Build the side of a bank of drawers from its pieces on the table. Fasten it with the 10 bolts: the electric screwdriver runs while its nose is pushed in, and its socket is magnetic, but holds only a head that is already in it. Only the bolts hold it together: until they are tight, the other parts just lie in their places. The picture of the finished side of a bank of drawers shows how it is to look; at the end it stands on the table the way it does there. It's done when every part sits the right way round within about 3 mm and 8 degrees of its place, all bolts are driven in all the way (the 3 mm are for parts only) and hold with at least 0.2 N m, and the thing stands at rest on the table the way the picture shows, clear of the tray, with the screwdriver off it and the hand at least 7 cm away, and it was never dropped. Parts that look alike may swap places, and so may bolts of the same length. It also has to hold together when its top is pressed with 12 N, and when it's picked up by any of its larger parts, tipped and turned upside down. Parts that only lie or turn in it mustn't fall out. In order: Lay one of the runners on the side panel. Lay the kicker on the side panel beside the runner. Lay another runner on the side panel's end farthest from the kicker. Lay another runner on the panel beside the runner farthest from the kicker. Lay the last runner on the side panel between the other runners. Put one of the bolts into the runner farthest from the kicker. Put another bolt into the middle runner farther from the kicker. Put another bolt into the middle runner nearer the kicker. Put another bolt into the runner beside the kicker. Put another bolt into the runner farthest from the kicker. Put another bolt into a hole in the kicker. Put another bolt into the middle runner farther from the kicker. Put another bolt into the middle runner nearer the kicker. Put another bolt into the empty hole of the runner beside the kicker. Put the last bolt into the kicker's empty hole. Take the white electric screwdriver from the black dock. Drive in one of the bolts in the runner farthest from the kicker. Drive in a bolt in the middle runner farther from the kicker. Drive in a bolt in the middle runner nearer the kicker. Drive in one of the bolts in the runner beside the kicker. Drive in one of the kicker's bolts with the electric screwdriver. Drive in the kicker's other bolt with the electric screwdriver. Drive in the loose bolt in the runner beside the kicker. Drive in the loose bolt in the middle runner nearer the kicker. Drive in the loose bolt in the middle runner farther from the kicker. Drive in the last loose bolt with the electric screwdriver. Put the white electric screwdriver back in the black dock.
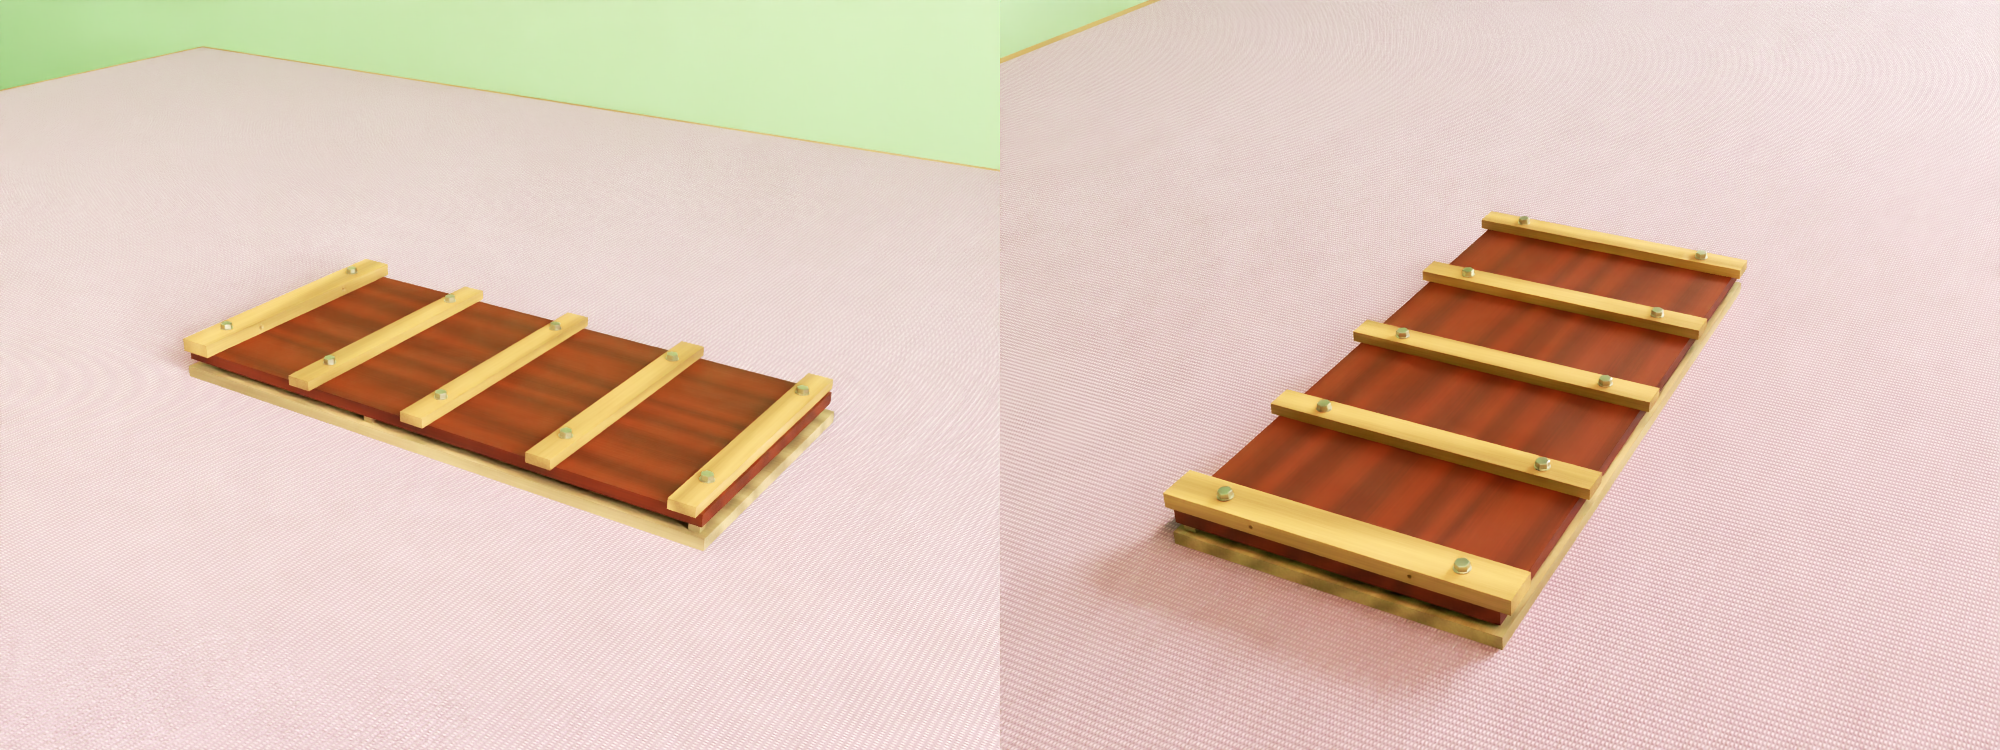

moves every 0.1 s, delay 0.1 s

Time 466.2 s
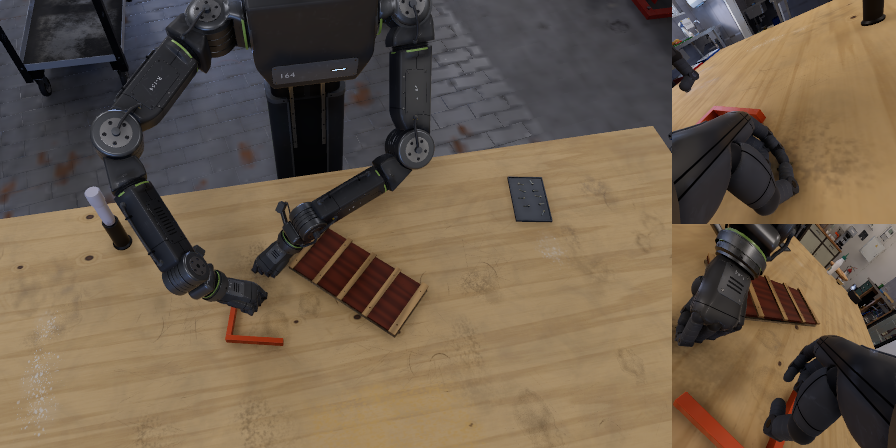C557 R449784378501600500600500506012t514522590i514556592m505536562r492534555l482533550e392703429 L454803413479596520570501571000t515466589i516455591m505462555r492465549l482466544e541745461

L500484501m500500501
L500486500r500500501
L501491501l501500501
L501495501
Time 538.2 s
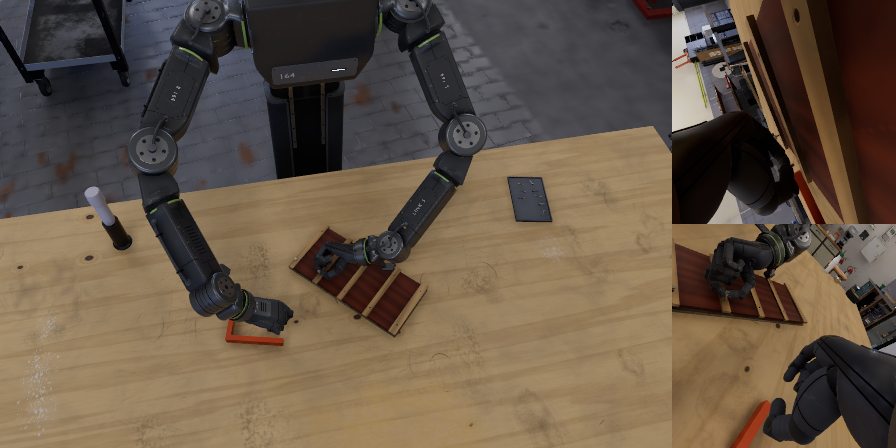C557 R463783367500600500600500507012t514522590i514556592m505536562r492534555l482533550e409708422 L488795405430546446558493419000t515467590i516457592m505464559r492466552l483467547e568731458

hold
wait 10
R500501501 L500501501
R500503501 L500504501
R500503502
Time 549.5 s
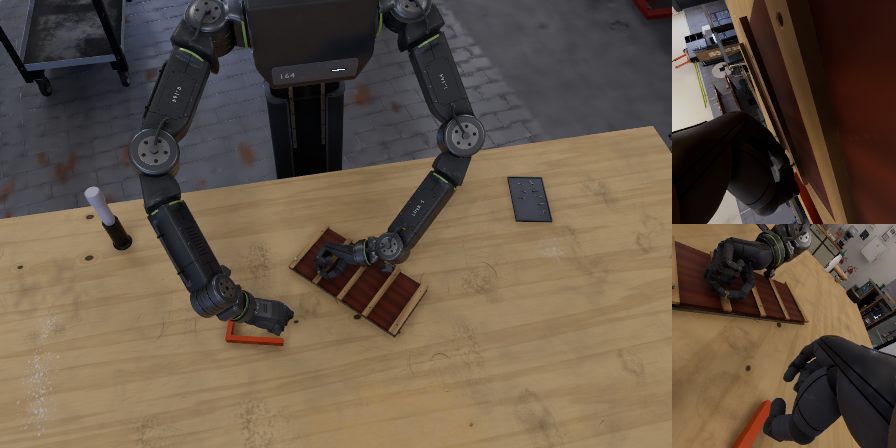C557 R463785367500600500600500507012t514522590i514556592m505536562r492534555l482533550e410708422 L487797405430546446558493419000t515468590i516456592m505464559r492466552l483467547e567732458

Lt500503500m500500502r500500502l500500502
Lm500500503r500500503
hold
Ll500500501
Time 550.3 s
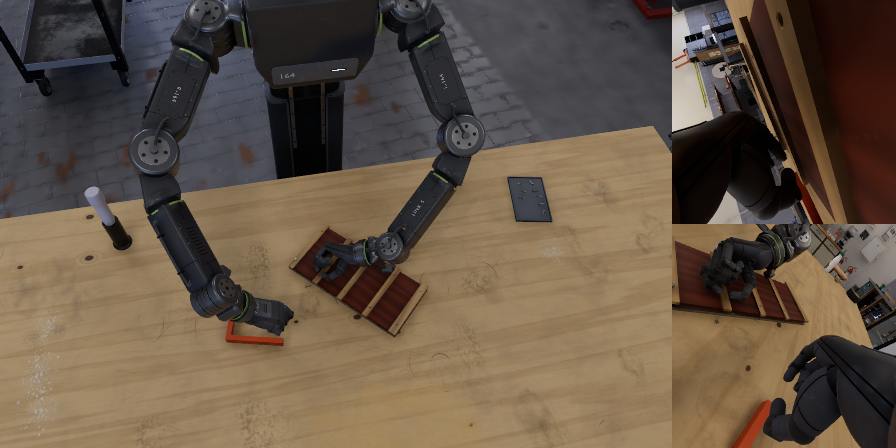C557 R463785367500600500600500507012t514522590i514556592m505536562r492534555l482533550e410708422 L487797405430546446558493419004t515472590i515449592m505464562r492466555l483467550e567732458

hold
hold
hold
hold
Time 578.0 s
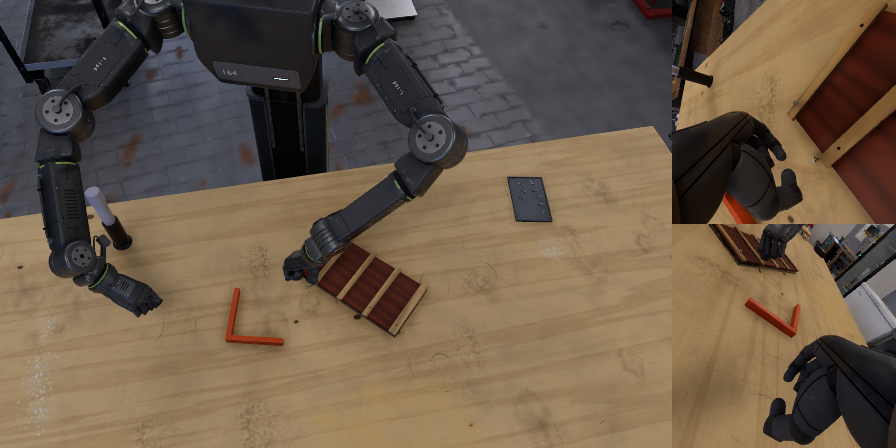C557 R391785379500600500596500472012t514522590i514556592m505536562r492534555l482533550e359708448 L479792397506593464583475450005t515473590i515448592m505464562r492466555l483467550e546698423

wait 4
L500500501501500500500
L500500501504500499500
L500501500508500498500
L500501499513500497500
L500502499516500497500
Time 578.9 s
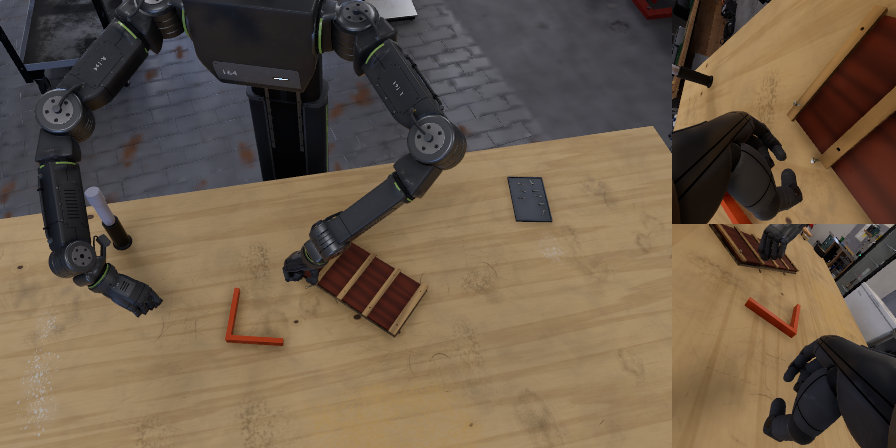C557 R391785379500600500596500472012t514522590i514556592m505536562r492534555l482533550e359708448 L479792397507595469583477449005t515473590i515448592m505464562r492466555l483467550e545699423

L500503499519500497500
L500504499521500497500
L500504499521500497500
L500504499521500497500
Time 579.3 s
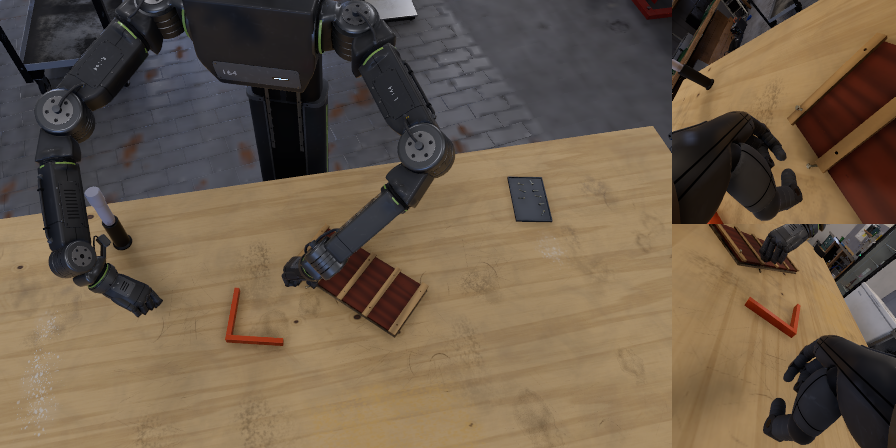C557 R391785379500600500596500472012t514522590i514556592m505536562r492534555l482533550e359708448 L479793397511599490582485445005t515473590i515448592m505464562r492466555l483467550e540703421

L500503499519500497500
L499502498517500497500
L500502499513500497500
L500501500509500498500
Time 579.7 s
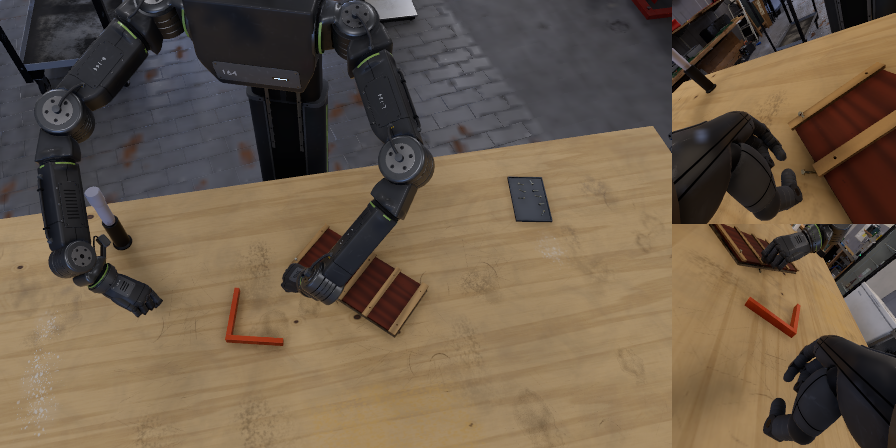C557 R391785379500600500596500472012t514522590i514556592m505536562r492534555l482533550e359708448 L480795396515598515582497442005t515473590i515448592m505464562r492466555l483467550e531710419

L500500501
hold
hold
hold
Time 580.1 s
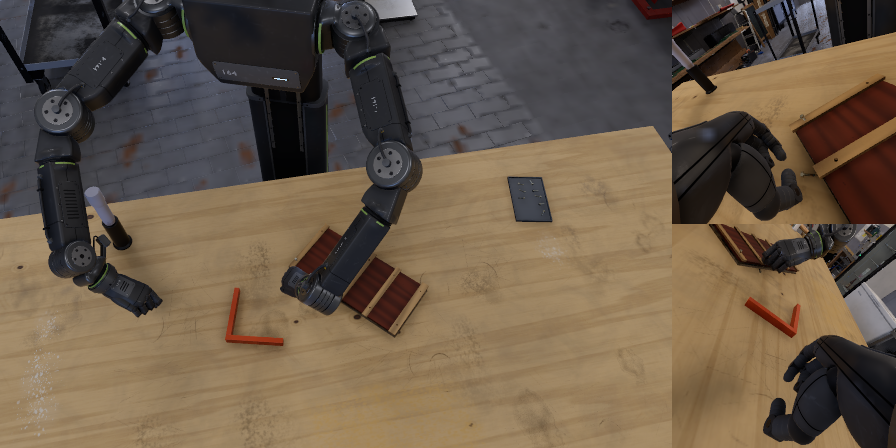C557 R391785379500600500596500472012t514522590i514556592m505536562r492534555l482533550e359708448 L479795396516596523582500442005t515473590i515448592m505464562r492466555l483467550e527712419

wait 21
L501500501
L501503502
L502508504
L503512506
L505515507
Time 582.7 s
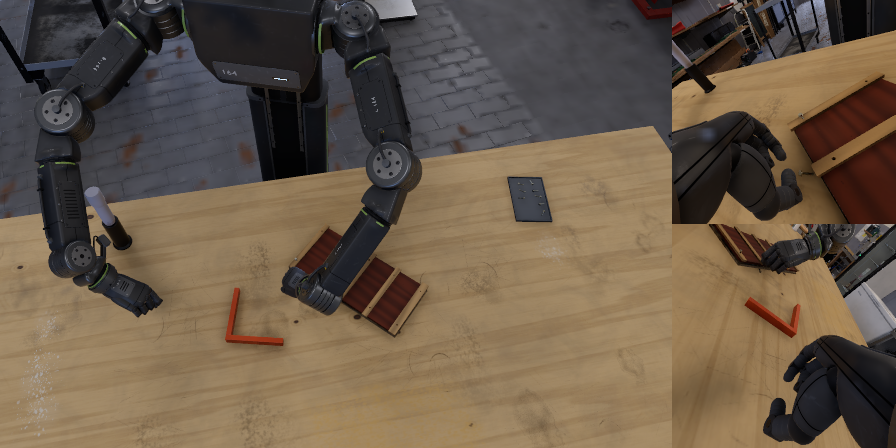C557 R391785379500600500596500472012t514522590i514556592m505536562r492534555l482533550e359708448 L480797397516596523582500442005t515473590i515448592m505464562r492466555l483467550e527713419

L504516506
L503516505
L502512503
L501509502
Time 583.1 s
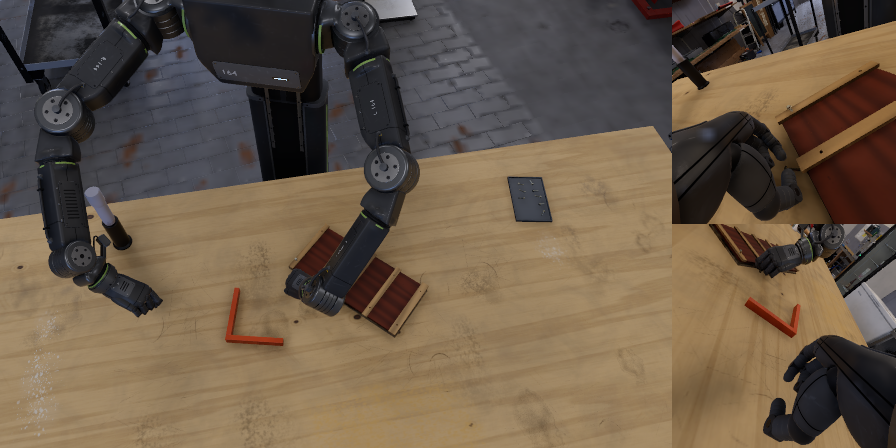C557 R391785379500600500596500472012t514522590i514556592m505536562r492534555l482533550e359708448 L481802399516596523582500442005t515473590i515448592m505464562r492466555l483467550e526716420

L501506501500500500500
L501504501
hold
Lt499500501
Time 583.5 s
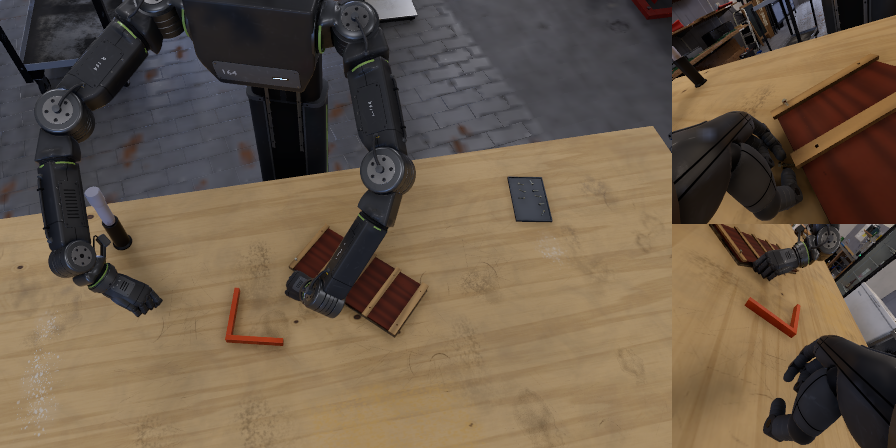C557 R391784379500600500596500472012t514522590i514556592m505536562r492534555l482533550e359708448 L481805399516596523582500442005t515473590i515448591m505464562r492466555l483467550e524718421

Lt499497501i500502501
Lt499496501i500504501
hold
Li500504501
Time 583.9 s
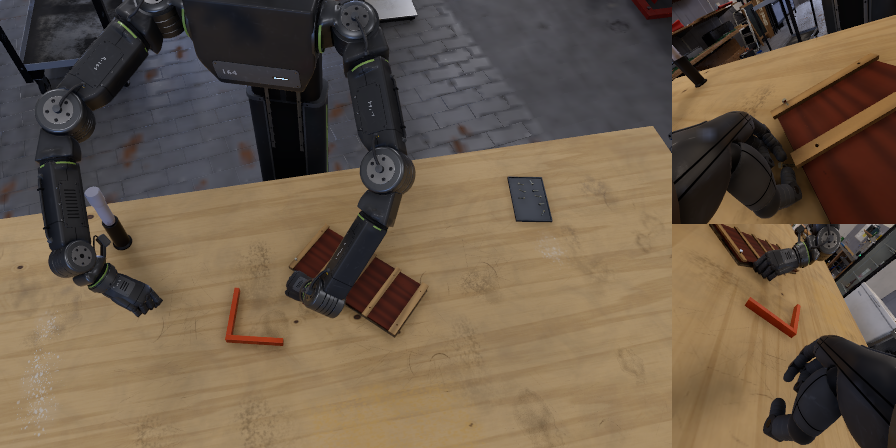C557 R391785379500600500596500472012t514522590i514556592m505536562r492534555l482533550e360708448 L481805399516596523582500442001t515471590i515450591m505464562r492466555l483467550e524718421

Lt499498501i500504501
Lt499498501i500504501
Lt499497500i500504500
Li501504500
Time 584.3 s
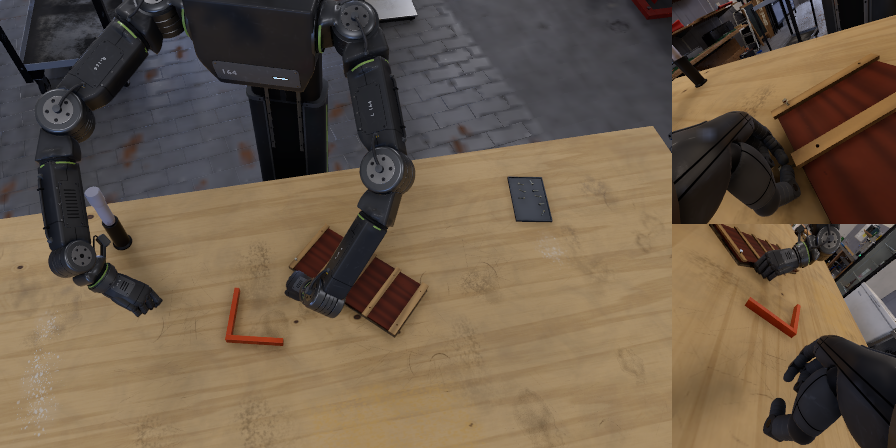C557 R391785379500600500596500472012t514522590i514556592m505536562r492534555l482533550e360708448 L481805399516596523582500442000t515469590i516454592m505464562r492466555l483467550e524718421

Lt499497501
Lt500501500i500501500
L501503502t500499499i500501499m500500498r500500498l500500499
Lm500500497l500500498
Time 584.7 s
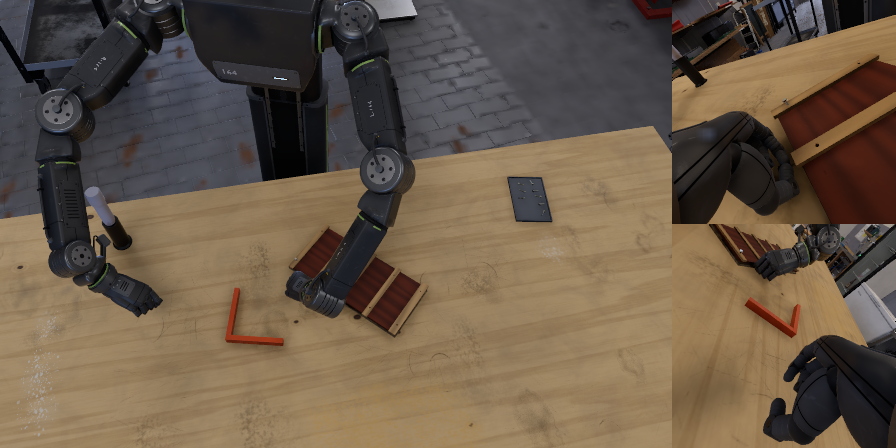C557 R391785379500600500596500472012t514522590i514556592m505536562r492534555l482533550e360708448 L481805399516596523582500442000t515468590i516456591m505464562r492466555l483467550e524718421

Lt500498500i500502500r500500497
Lm500500497l500500498
Lr500500498l500500498
Lm500500498r500499498
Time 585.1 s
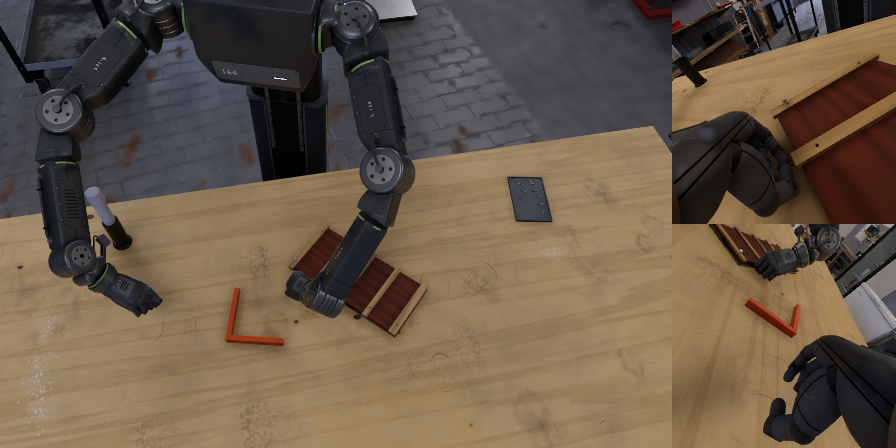C557 R391785379500600500596500472012t514522590i514556592m505536562r492534555l482533550e360708448 L481805399516596523582500442000t515468589i516457591m506463558r492466552l483467547e524718421

hold
L501501502l500499499
L501499502
L501496502
L501492502
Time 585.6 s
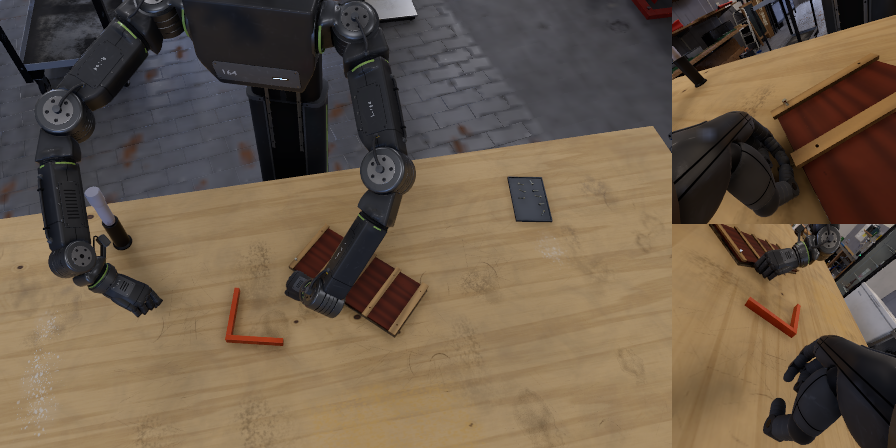C557 R391785379500600500596500472012t514522590i514556592m505536562r492534555l482533550e360708448 L481805399516596523582500442000t515468590i516457591m506464557r492465550l482466546e524718421

L501487502t500497499
L500484502i500502499
L500484502
L500486501t501497499
